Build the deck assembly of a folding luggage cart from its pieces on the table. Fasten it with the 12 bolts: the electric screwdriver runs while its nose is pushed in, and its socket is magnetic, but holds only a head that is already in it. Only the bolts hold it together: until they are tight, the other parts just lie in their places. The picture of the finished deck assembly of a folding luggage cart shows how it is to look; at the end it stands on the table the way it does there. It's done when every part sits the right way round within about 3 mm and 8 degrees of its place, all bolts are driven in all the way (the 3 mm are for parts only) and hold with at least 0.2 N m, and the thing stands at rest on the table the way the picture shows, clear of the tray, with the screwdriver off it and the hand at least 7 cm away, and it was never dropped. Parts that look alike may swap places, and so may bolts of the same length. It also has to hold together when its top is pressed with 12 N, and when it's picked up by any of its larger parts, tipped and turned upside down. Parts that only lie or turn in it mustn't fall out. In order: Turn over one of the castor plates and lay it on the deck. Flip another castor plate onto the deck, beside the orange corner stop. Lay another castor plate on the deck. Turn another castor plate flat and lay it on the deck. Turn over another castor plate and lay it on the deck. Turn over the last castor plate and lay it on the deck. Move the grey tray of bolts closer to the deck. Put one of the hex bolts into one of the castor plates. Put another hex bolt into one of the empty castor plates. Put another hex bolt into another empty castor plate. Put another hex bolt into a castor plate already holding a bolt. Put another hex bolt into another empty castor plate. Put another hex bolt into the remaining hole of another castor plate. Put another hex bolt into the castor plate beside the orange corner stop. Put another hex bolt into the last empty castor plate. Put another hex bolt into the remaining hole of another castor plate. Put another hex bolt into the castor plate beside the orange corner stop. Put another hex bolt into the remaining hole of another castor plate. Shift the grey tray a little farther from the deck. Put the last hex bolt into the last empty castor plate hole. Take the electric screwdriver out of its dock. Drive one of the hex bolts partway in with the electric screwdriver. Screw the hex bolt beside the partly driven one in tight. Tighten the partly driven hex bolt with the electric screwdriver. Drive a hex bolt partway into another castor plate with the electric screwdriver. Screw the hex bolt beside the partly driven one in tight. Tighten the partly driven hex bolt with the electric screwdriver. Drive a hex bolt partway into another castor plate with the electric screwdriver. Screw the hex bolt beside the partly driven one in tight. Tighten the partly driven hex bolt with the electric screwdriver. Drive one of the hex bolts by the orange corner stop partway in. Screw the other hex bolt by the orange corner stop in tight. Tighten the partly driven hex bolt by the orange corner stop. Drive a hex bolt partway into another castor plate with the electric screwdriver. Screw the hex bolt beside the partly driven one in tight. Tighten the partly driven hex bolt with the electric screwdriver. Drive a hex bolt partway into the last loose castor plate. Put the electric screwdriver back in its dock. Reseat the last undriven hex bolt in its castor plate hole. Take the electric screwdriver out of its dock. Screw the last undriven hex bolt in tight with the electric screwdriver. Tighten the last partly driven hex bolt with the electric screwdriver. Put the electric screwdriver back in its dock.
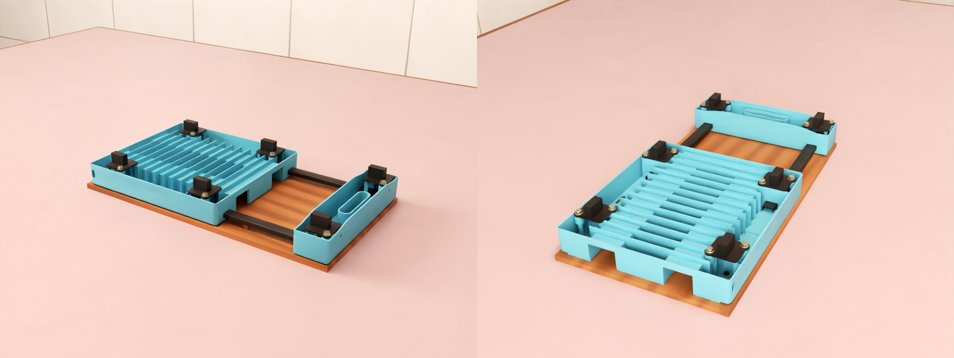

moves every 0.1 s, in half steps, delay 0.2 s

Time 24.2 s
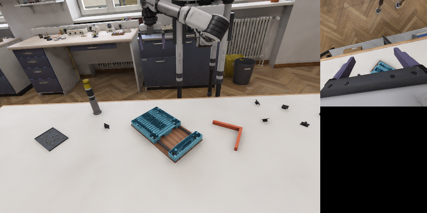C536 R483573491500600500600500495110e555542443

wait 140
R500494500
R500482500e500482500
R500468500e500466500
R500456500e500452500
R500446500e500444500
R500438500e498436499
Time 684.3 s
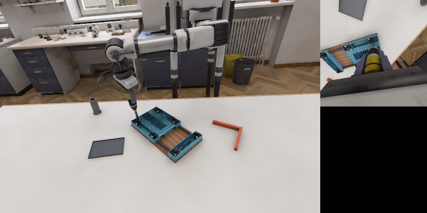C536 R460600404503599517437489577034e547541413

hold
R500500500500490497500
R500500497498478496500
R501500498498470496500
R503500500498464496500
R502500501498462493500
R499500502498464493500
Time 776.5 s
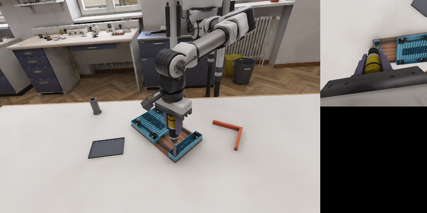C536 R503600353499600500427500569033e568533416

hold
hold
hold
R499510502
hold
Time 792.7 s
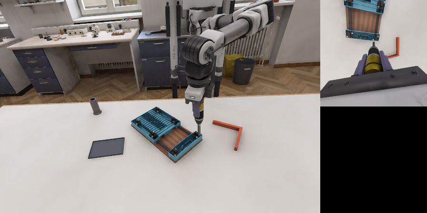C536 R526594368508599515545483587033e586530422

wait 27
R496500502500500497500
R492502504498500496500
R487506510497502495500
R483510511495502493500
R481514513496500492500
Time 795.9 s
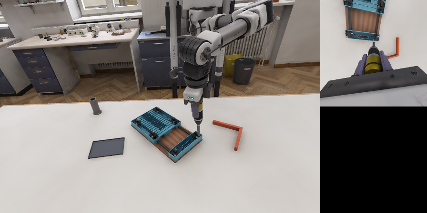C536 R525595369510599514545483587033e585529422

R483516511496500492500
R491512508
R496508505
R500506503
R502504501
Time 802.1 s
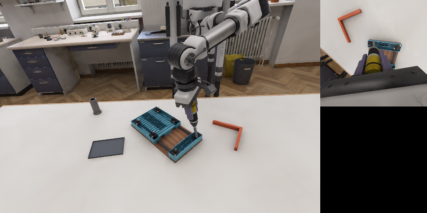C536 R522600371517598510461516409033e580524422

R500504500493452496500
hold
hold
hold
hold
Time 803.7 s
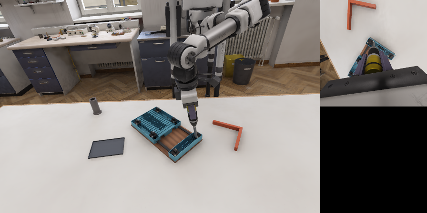C536 R521598371517598510494511401033e580524422

hold
hold
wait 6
R500496500
R500490500500504500500
R498484499502514501500
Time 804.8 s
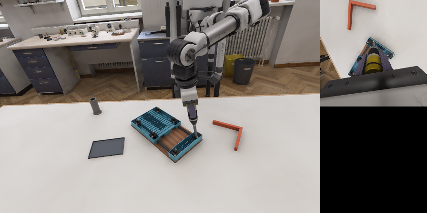C536 R521597371517598510494511401033e580524422

R501486498506530502500
R501490498509544505500e505514497
R501494498510556506500
R501494498510564506500
R501496498512568507500
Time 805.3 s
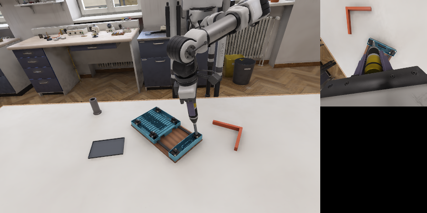C536 R521594371517598510469515406033e581525421

R500496497512568507500
R500496497512568507500
R500498500512568507500
R500498500512568507500
R501496498512568507500
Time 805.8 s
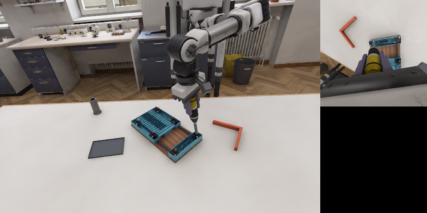C536 R521594370516598510420519444033e582529421

R501498498512566507500
R500498500511566509500
R500498500511568509500
R500498500510568506500
R500500500510568506500
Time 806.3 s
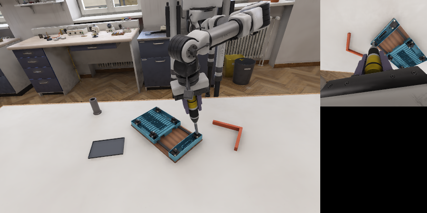C536 R522594370516598511401515503033e583532420

R497498500512568507500
R500498500512568507500
R500498500512568507500
R502500501512568507500
R502500501512568507500
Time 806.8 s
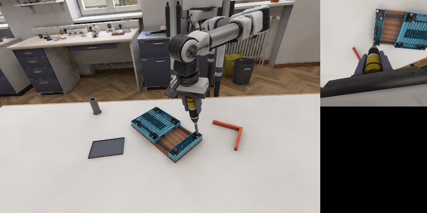C536 R522594370516598511422506562033e583535419

R501500498511568509500
R501500498511566509500
R503500500512566507500
R502498501510568506500
R502498501510568506500
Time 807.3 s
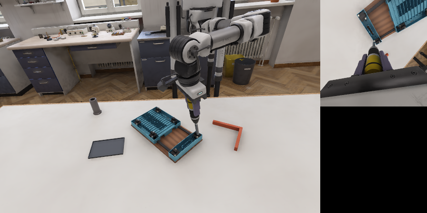C536 R522594370515598511472493596033e584537419

R502500501512566507500e502496501
R503500500509560508500e500486503
R503498500508552506500
R502498501506538505500
R500498500505524504500
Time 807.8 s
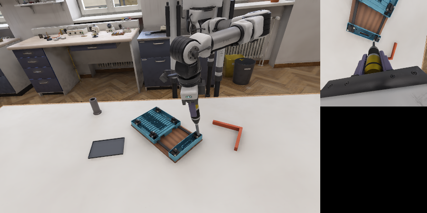C536 R523595370516598511531485594033e585537420

hold
hold
hold
hold
hold
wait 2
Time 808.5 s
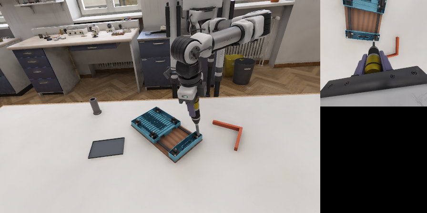C536 R523595370515598511544483588033e585537419

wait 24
R502498501
R505498504497502503500
R509500505498500509500
R516502508497500513500
R519506511496500517500
R523510514495498522500
R519512511496498517500
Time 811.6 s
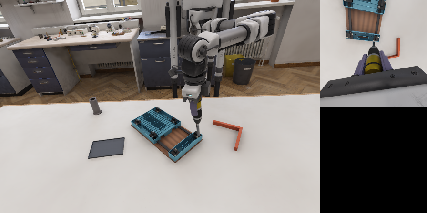C536 R526596372506599508546490588033e593539423

R514514509498500512500
R505510504
R502508501500500503500
R502504501
hold
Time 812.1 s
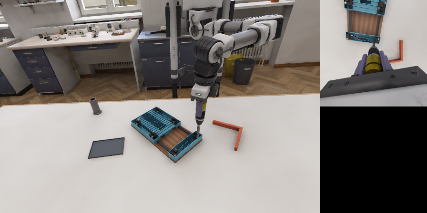C536 R529599373496600507546496589033e601543427

hold
hold
hold
hold
hold
hold
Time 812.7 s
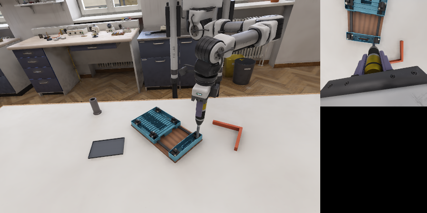C536 R529599373495600506546497589033e601544427

R500502500500490497500
R500502500501472496500
R500500500502450494500
R500500500504428495500
R500500500504412495500
R500500500504406493500
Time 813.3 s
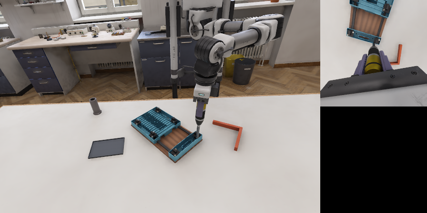C536 R528599373496600506521495598033e601542427

R500500500505408494500
R500502500504416495500
R502502501503436497500
R500502500503468497500
hold
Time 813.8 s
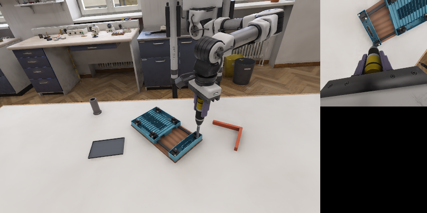C536 R528599373496600505444494583033e601538428

hold
hold
hold
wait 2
R502502501502494501500
R500500500503482500500
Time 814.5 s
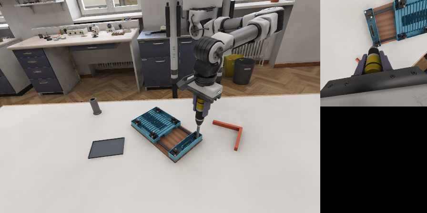C536 R528599373496600505438494578033e600537428

R500500500501472498500
R502500501503466497500
R502500504503464497500
R500500503503462497500
R499500502503462497500
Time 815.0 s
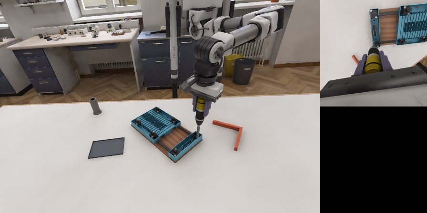C536 R529599373496600505420494560033e600536428

R496500499501462498500
R498498499501456498500
R501498498501446498500
R503498500503436497500
R502498501503432497500
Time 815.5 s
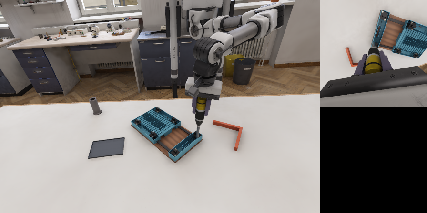C536 R528599373496600505403495524033e600533428

R500498500503430497500
R500498500503430497500
R500498500503446497500
R500498500501472498500
hold
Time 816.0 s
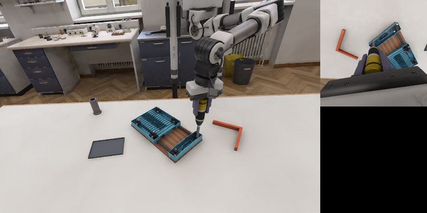C536 R529599373497600505406499465033e599529429

hold
hold
hold
hold
hold
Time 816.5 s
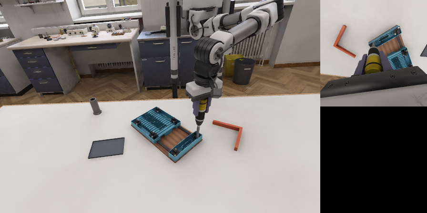C536 R529599373497600505408499461033e598529429

R496498507494500498500
R490500515490500494500
R491502514491500495500
hold
R499508502502510501500
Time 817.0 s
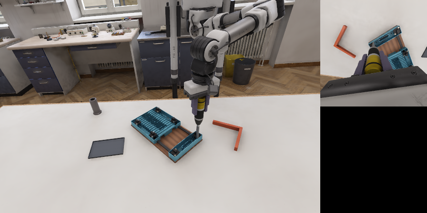C536 R528599375500600499408500461033e598526430

R499512502502524501500
R499512502500542500500
R499508502502554501500
R500508500502566501500
R500508500502574501500
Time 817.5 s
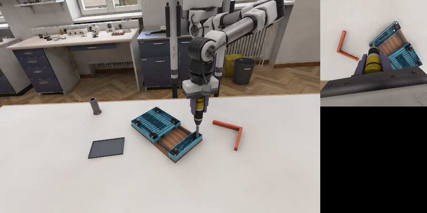C536 R527600375500600499401500487033e599528429

R499506502502578501500
R499506502502580501500
R499508502502576501500
R499508502502566501500
R499504502502544501500
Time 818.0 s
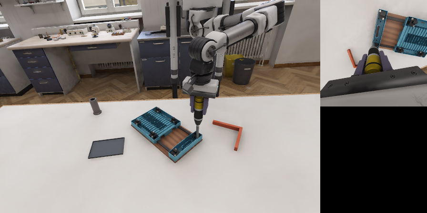C536 R527600375499600499415500553033e600532429

R500502500
R500502500
R500500500
hold
hold
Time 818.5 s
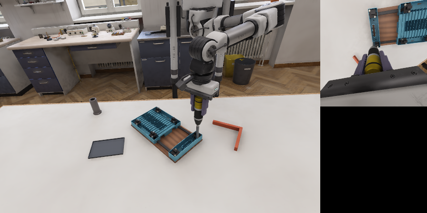C536 R527600375499600499427500568033e600533429

hold
hold
hold
hold
hold
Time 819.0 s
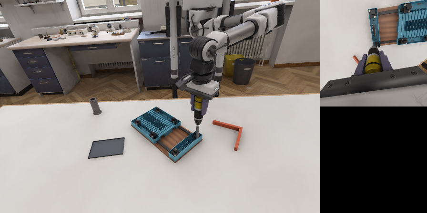C536 R527600375499600499427500568033e601533429

hold
hold
hold
hold
R497502500
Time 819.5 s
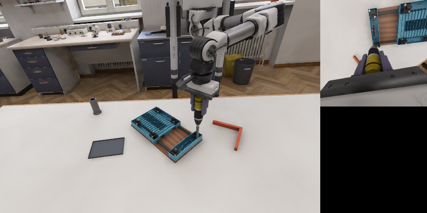C536 R527600375499600499427500568033e601533429

R492504504500502494500
R482504506496502486500
R473506511494500476500
R466506513492498470500
R463510513490500468500
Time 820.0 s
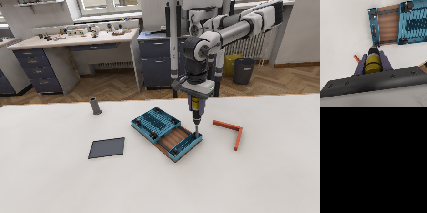C536 R524600376509600496428509569033e595530426

R463512513490500468500
R465512510490500471500
R471512510492500475500
R482508506496500483500
R490504502498500493500
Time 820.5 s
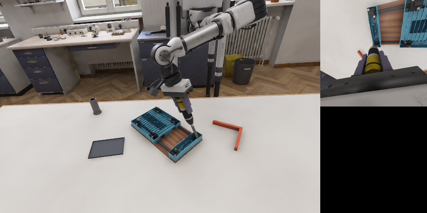C536 R515602379537592487434536566033e574525420

R497492500
R499480502
R503466503506510500500
R507460504512522502500
R513468503520538504500
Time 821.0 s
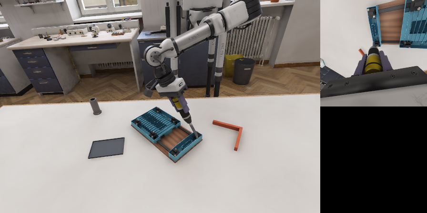C536 R514599380539591486437537568033e572523420

R519480503525552505500
R520488504526558506500
R520490504526560509500
R522494505526562509500
R523496504524562509500
